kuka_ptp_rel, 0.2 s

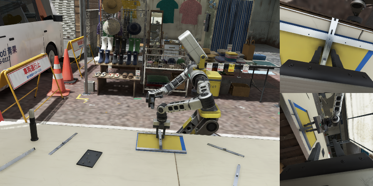R joints 42 6 -63 82 -59 37 -168, 387 211 911, -12 99 0, 1 0 100, 40. L joints 88 90 -112 112 -100 68 -64, 318 429 775, 0 0 -100, -100 -4 0, 32. Torso joints 350. Base. Camera 381 1866 1608, 6 -94 -34, -100 -8 5

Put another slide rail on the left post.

L: PTP_REL {A1 0.59, A2 0.68, A3 0.87, A4 0.47, A5 0.48, A6 1.40, A7 -0.41}
